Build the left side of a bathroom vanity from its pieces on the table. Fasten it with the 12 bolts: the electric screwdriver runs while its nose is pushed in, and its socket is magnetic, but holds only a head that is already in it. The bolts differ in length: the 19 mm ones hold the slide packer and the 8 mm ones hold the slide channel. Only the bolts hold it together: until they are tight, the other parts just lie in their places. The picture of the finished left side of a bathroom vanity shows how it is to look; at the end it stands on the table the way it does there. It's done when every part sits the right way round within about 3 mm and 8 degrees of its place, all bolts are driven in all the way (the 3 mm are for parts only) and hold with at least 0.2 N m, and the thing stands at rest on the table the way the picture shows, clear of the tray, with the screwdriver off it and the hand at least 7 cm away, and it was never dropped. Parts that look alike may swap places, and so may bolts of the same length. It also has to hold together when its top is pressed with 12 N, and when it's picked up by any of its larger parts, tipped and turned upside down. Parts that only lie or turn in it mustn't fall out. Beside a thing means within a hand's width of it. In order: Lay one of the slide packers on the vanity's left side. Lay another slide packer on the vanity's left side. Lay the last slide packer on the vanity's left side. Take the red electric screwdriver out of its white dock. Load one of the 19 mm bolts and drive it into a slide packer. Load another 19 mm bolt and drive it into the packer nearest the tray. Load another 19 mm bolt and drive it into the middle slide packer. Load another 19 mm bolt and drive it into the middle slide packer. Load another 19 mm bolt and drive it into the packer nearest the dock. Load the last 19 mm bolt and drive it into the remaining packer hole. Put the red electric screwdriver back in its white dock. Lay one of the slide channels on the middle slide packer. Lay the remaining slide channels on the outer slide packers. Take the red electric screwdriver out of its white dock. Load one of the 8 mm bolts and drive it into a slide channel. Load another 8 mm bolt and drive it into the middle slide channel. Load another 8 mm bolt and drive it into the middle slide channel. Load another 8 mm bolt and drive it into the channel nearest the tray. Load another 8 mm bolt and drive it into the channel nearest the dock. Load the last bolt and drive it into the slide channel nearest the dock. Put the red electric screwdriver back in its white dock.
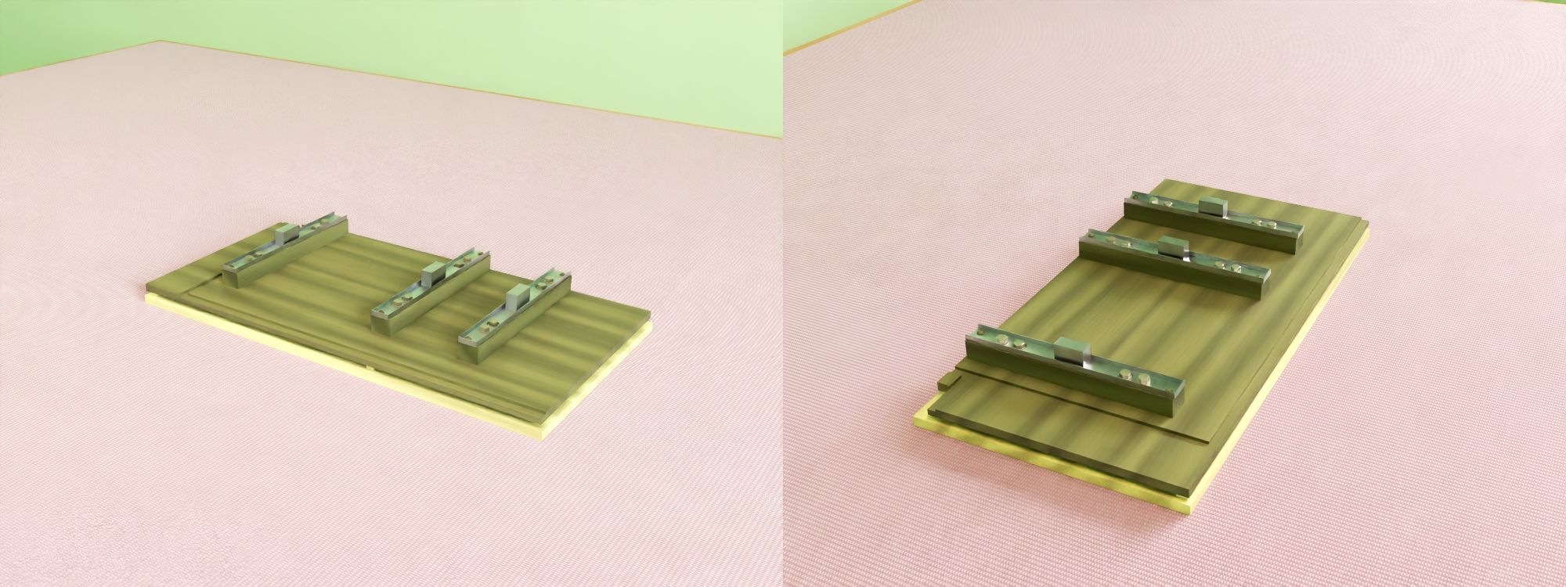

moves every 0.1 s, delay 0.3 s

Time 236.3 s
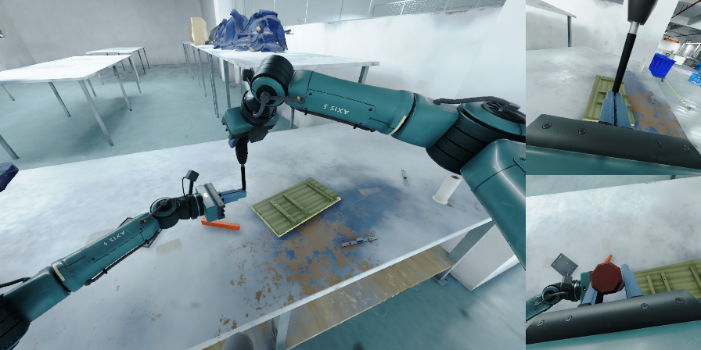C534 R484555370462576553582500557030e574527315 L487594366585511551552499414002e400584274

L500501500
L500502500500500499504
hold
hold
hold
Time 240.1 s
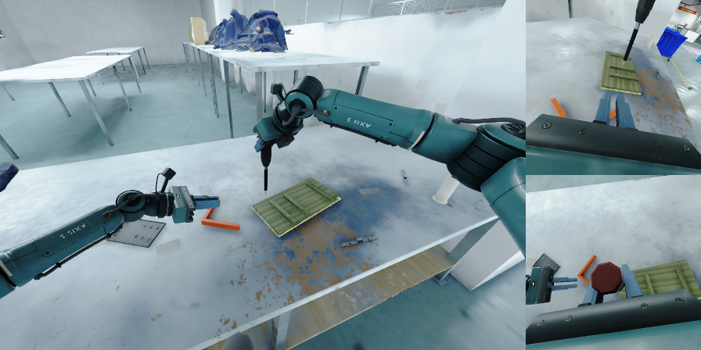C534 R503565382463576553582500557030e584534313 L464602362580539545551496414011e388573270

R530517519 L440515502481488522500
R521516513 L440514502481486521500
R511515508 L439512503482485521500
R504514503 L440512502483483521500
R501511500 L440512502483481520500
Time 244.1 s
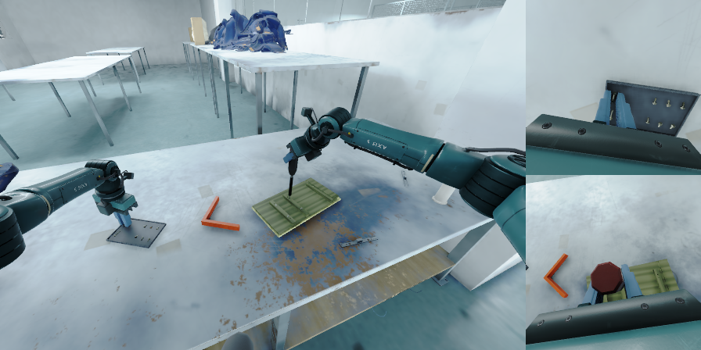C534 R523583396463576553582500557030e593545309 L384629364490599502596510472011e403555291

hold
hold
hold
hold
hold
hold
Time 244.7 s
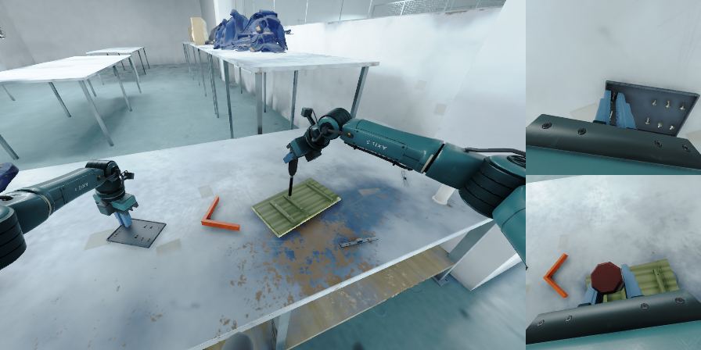C534 R523583396463576553582500557030e593545309 L384629364490599502596510473011e403555291

L500497499500500500497
L501495499
L504496499
L506500499500500500507
L504503499
L501505500
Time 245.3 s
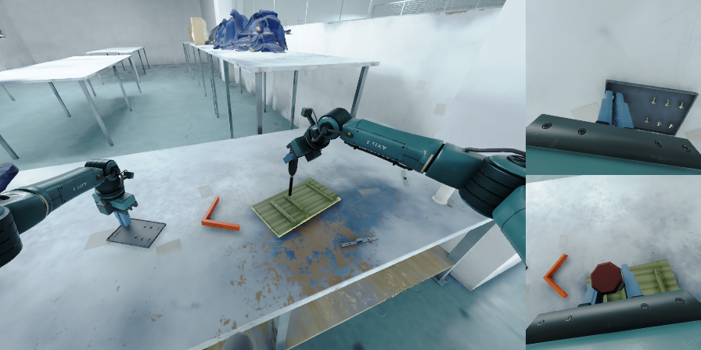C534 R523583396463576553582500557030e593545309 L384628364490599502596510473006e402554291

hold
L501501500500500500514
L501501500500500500505
L500500499500500499500
L500501498500500496500
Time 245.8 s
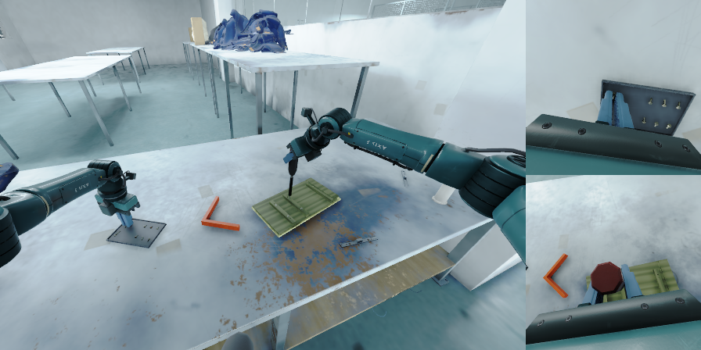C534 R523583396463576553582500557030e593545309 L386629364490599502596510473006e402555291

L498501496499499493500
L498500495499500493500
L500500496499500494500
L500500498
hold
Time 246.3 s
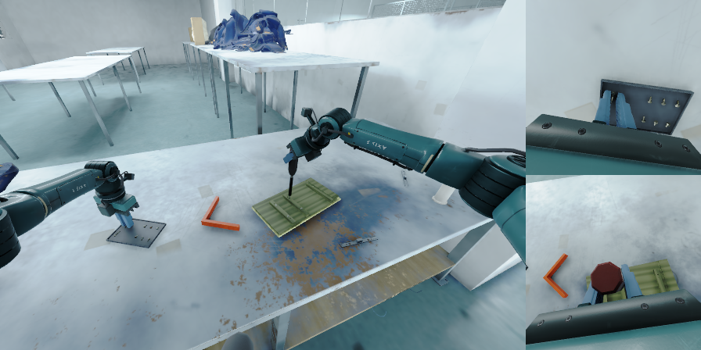C534 R523583396463576553582500557030e593545309 L386629363495600502596505473011e402555291

hold
hold
hold
hold
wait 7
L500500500500500500503
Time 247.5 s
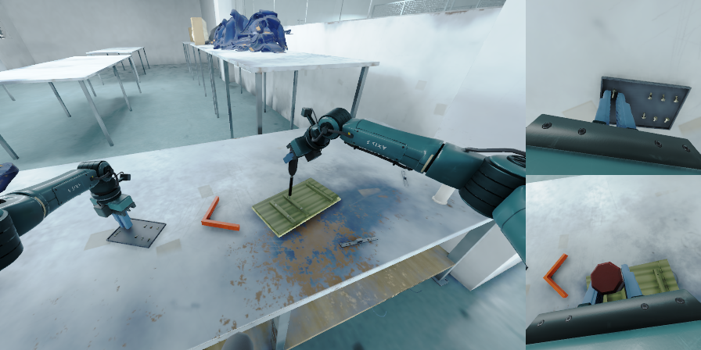C534 R523583396463576553582500557030e593545309 L386629362500600501596500473011e402556290

R500500499 L499501500
R500502499 L499502499500500500486
R501503500
R500503500 L499501500
R500502500 L499501500
R500503499
R500503499
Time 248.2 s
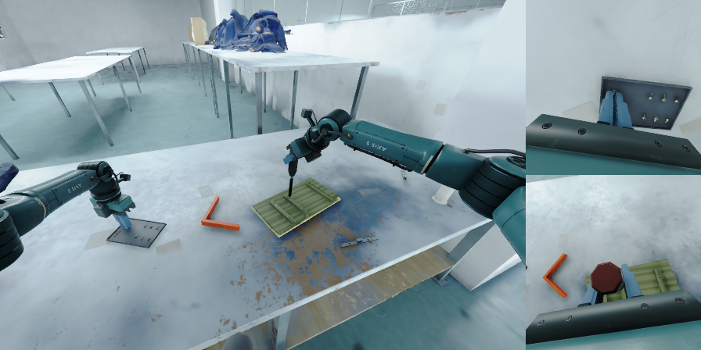C534 R523584396463576553582500557030e593545309 L385630362500600501596500473002e402556290

R500503500
R500502500
hold
hold
hold
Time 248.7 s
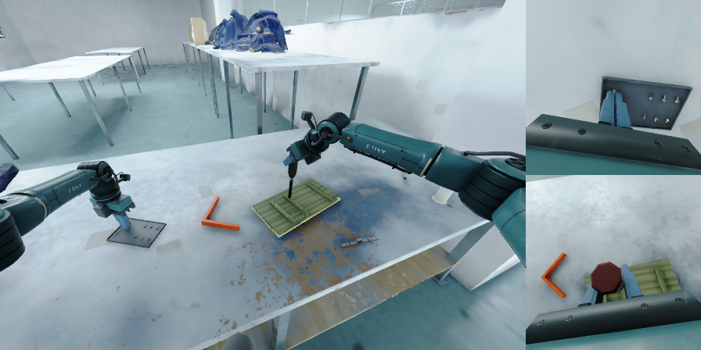C534 R523585396462576554582500557030e593546309 L385630362500600501596500473002e402556291

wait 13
L500500500
R500503500 L500494500
R500505500 L501485500
R500507500 L510475501503502497500
R500507500 L522470501506505493500
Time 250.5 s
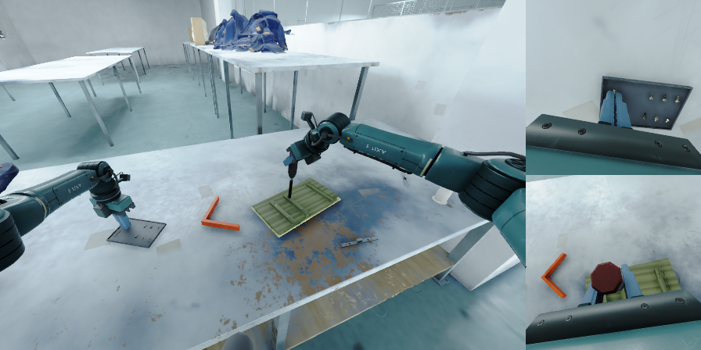C534 R523585396462576554582500557030e593546309 L385630362500600501596500473002e402556291

R500507500 L538475502511509488500
L551483504515512484500e473495476
R500506500e499499501 L559489504518514481500
L561490504518514480500
L561491504518514480500
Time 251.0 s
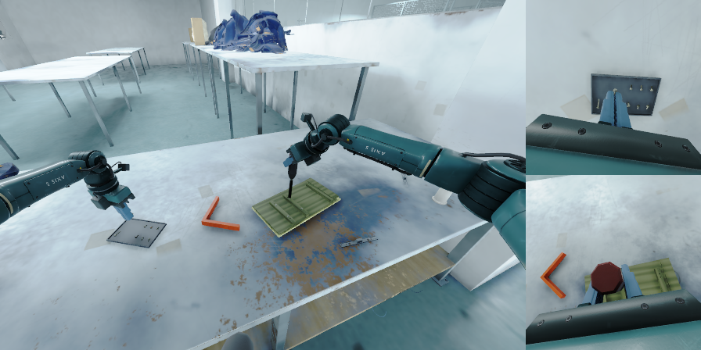C534 R523586396463575554582500557030e593546309 L394618363509599509594494466002e391550284

L560491504519515480500
R500506500 L559491504519515480500
R500506500 L560491504519514481500
R500507500 L561490503519514481500
L560489501519514481500
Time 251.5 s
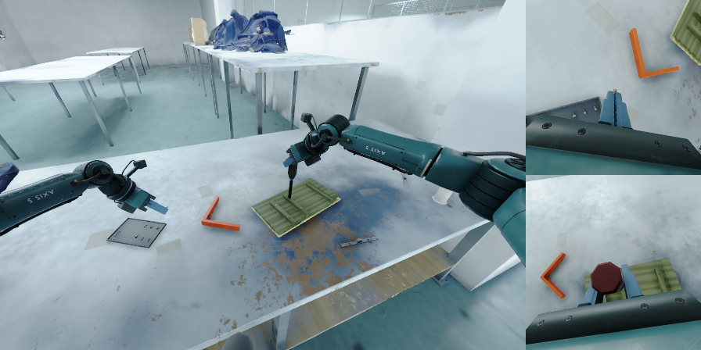C534 R523586396462575554582500557030e593546309 L425613364546583533577481440002e384554274

L558489500518514481500
L559490500518514481500
L556490500518514481500
R500507500 L552490500517513482500
L545490499514511485500
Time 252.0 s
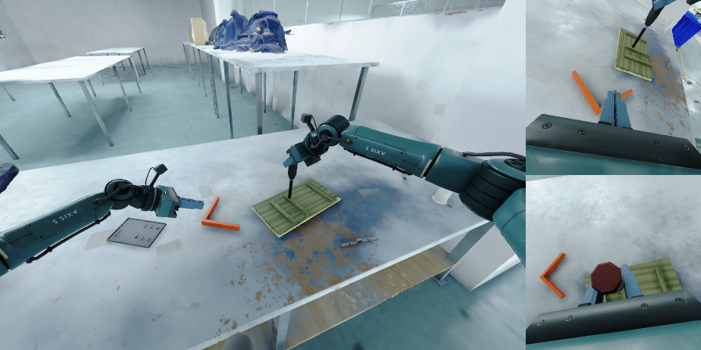C534 R523587396463575554582500557030e593546309 L456607365578549539553483417002e388569274

L537492499512509488500
R500506501 L527492500508506493500
L519492502504503497500
R500506500 L511492503
L506495502500500500500
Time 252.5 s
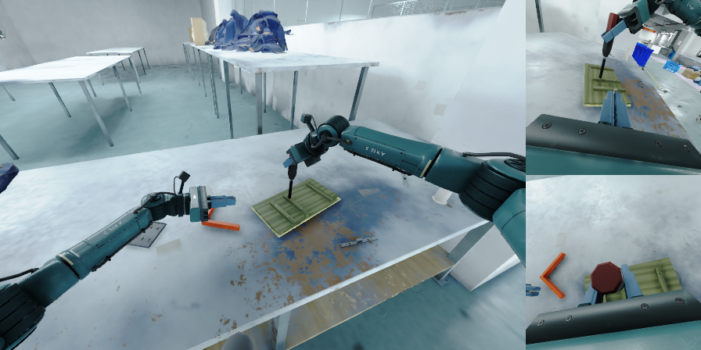C534 R523587396463575554582500557030e593546309 L481601365595514530530497405002e405585278

L503498501
hold
hold
R500506501
hold
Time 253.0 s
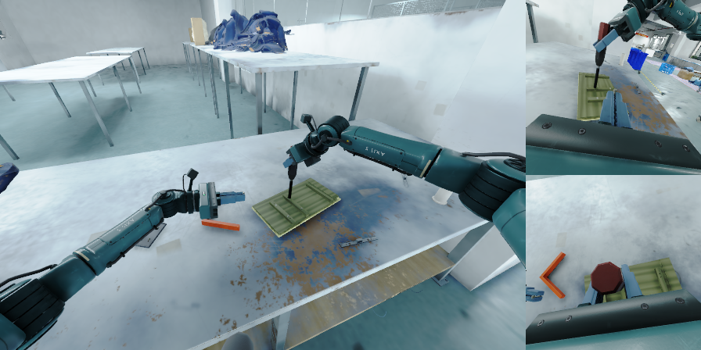C534 R523587396463575554582500557030e593546309 L487598366596510528528499404002e408585280

hold
R500506500
hold
hold
hold
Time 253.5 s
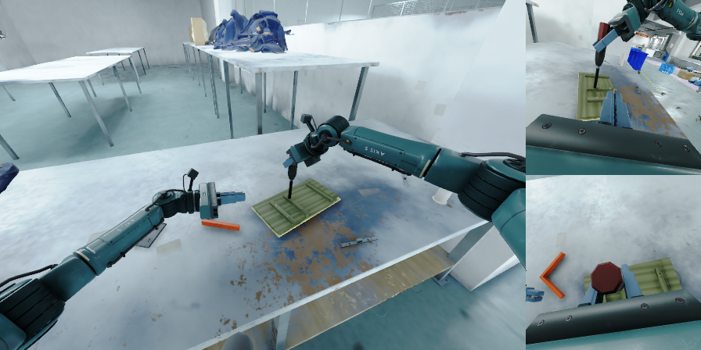C534 R523587396463576554582500557030e593546309 L487598366596510528528499404002e408585280

R500506500
hold
hold
R500506501
hold
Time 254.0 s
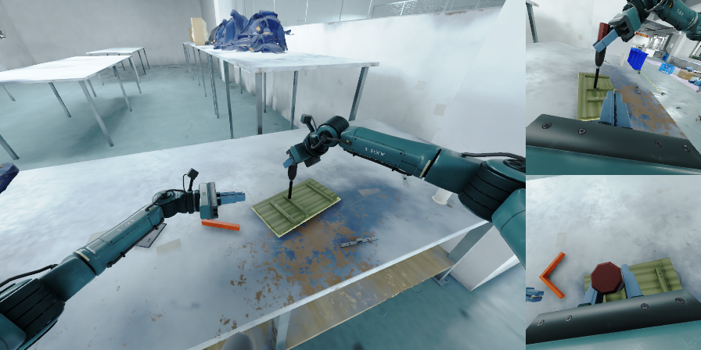C534 R523587396463576554582500557030e593546309 L487598366596510528528499404002e408585280

hold
hold
R500506500
hold
hold
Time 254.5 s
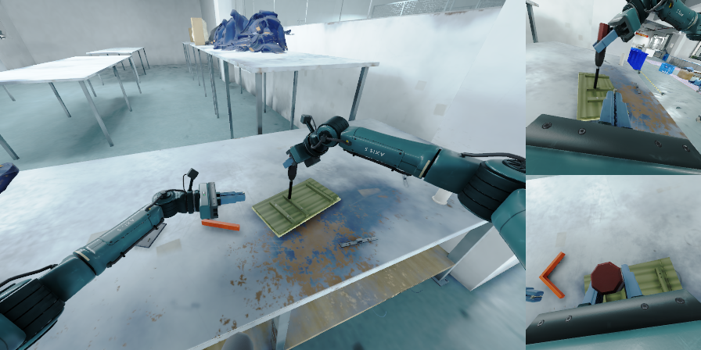C534 R523588396463576554582500557030e593546309 L487598366596510528528499404002e408585280

hold
R500506500
hold
hold
hold
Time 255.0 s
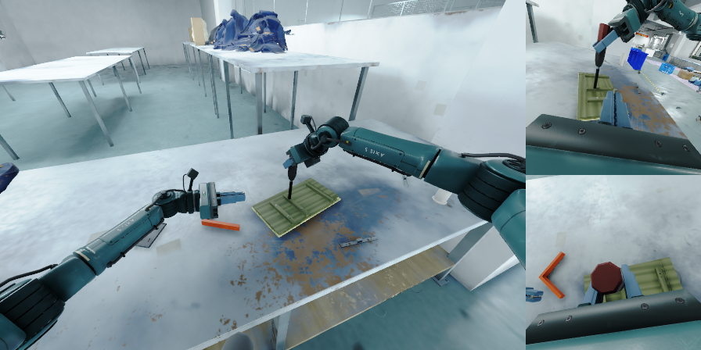C534 R523588396463576554582500557030e593546309 L487598366596510528528499404002e408585280

hold
hold
hold
hold
hold
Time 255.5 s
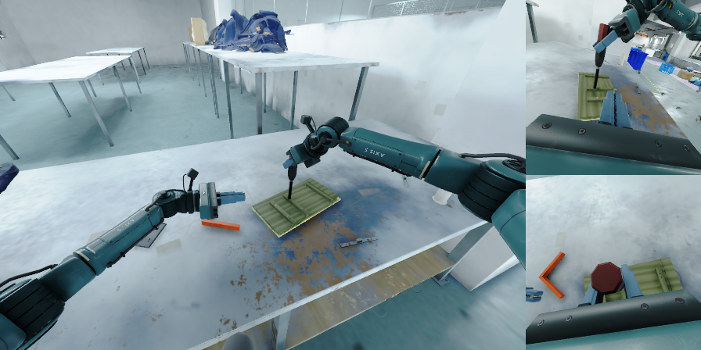C534 R523588396463575554582500557030e593546309 L487598366596510528528499404002e408585280

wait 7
R501504499
R502500497501500501500
R505499494504500503500
R510500488509501507500
R514501482513501510500
R515502479515500511500
R515504479515500510500
R515506479515500510500
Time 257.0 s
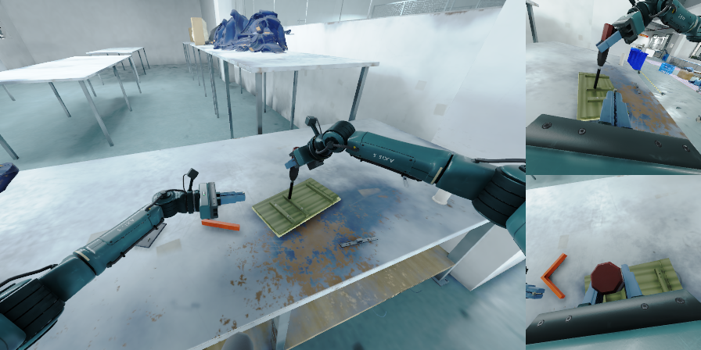C534 R525587393459569559582500557030e599548306 L487598366596510528528499404002e409585280

R513505481513499509500
R509502486508499505500
R505497492
R502491495
R501485497499500499500
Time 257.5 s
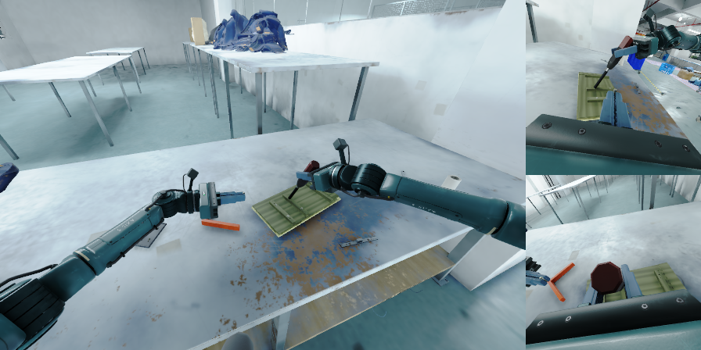C534 R533588383447539575582501557030e616559289 L486598366596510528528499404002e408585280

R498483497
R491480497498500499500
R479478498495500497500e490485517 L500500500
R467475497492500494500
R460472495490500493500
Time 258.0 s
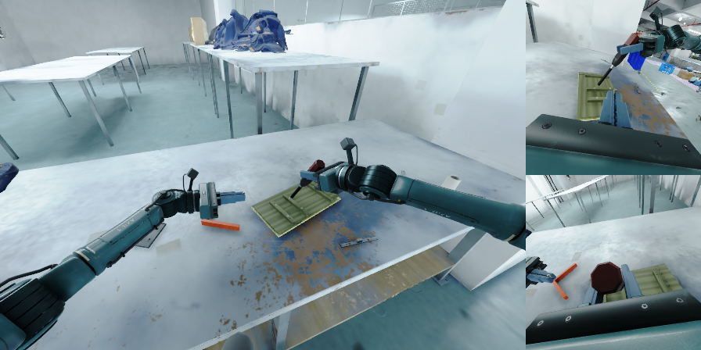C534 R534584380447539575582500557030e618557287 L486598366596510528528499404002e408585280

R459472494489500493500
R458472495490500493500
R457473495490500492500
R456473495490500492500e455472528 L500500500
R458473495490500493500 Le499497501
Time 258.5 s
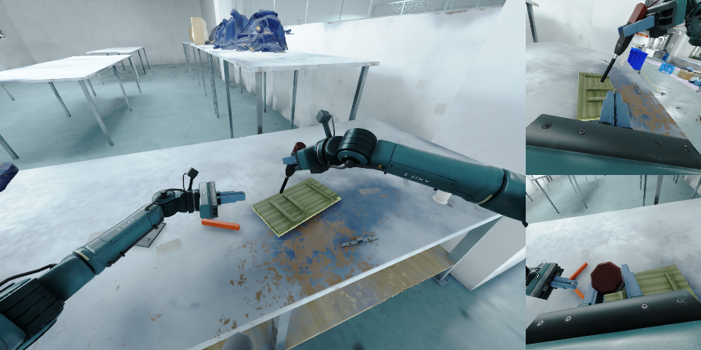C534 R518571378452555569582501557030e608548299 L487598366596510528528499404002e408585280

R461476494491500494500e456475518
R466484492493500495500
R471487492496500497500
R478496490497500499500
R484501492
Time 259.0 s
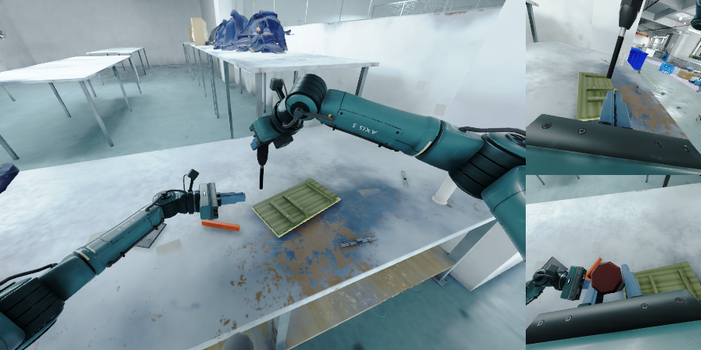C534 R496558375461572557582500557030e584535313 L487598366596510528528499404002e408584280

R489502494500500500500
R493502495
R496501497
hold
hold
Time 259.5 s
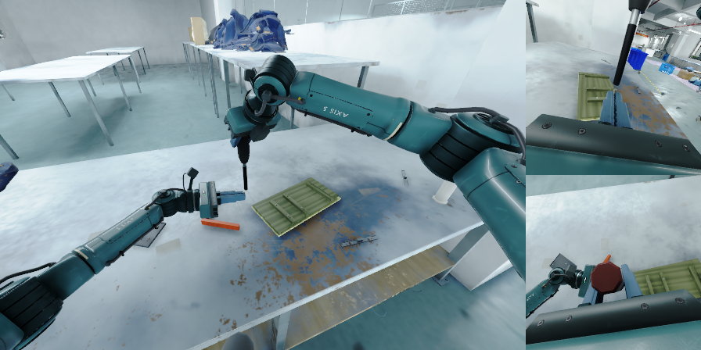C534 R485556371463576553582500557030e574531315 L487598366596510528528499404002e408584280

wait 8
R500499499
hold
hold
hold
hold
hold
hold
L500499500500500500504
L500498500
L500495499
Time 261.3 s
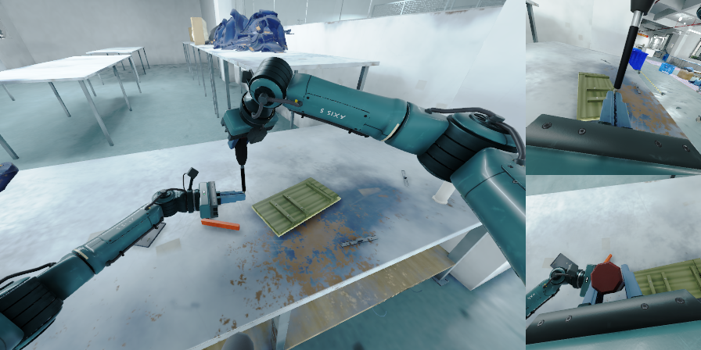C534 R484556370463576553582500557030e573531316 L487598366596510528528499404002e408584280

L500494499
L500493499
L500492500
L500490500
L500491500
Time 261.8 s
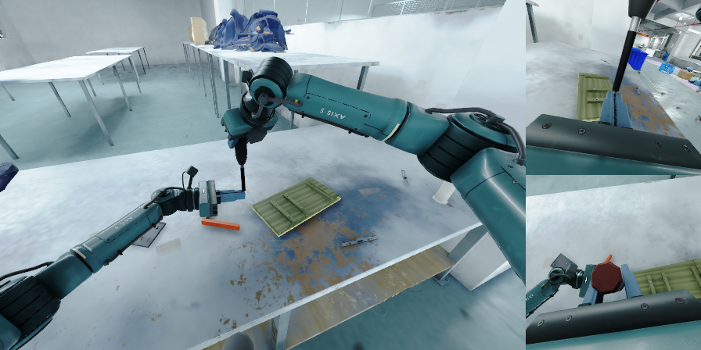C534 R484556370463576553582500557030e573531316 L487596366596510528528499404002e407584280

hold
hold
hold
L501498500
L501501500
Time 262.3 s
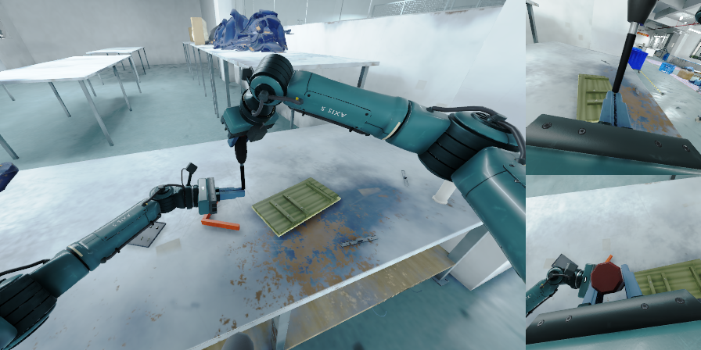C534 R484555370462576554582501557030e573531315 L486594366596511528528499404002e406582280

L500502500
hold
hold
hold
hold
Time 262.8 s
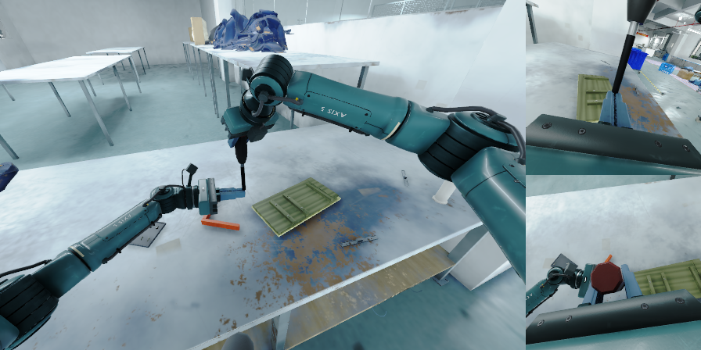C534 R484555370463576554582500557030e573531315 L487595366596510527528499404002e407583280

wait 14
L500499500500500499515
L500501500500500499508
L500502500
hold
R501500501 L499501499
R506501504 L492502497
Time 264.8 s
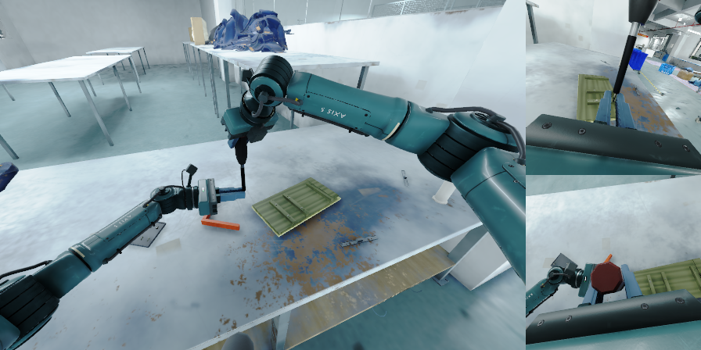C534 R484556370463576553582501557030e573531316 L487595366596510528528499404010e407583280

R513503509 L482503495499499501500
R524506516 L468507494496496505504
R533509522 L457511494492492510500
R539510526 L448514496487488515500
R541510529 L444514497484485518497
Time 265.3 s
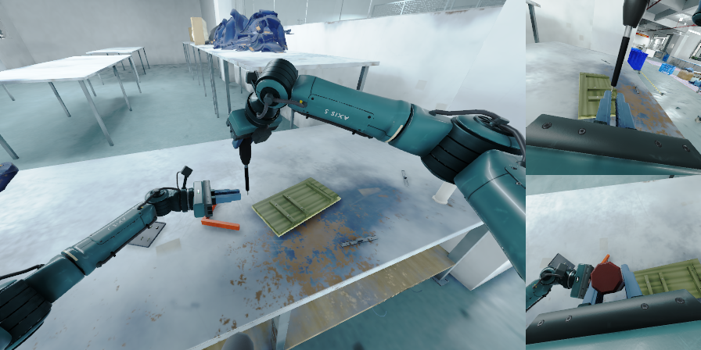C534 R488557372463576553582500557030e575532315 L482596364595511529529498404010e405583279

R542510529 L442515498482484519500
R542510530 L441516498482484520500
R543511530 L441515497482483520500e479460492
R543511530 L441514495482483520500
R543511529 L440513494482483520500
